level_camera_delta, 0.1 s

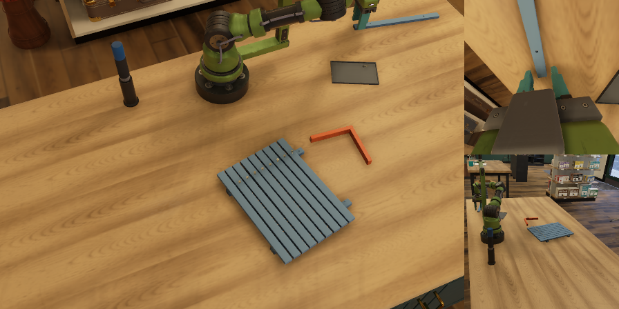R 429 1141 1358, 0 100 0, 20 1 -98, 38. Camera 1171, 0 82 57, 100 1 0

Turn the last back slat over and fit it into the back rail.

R499513500500500500500
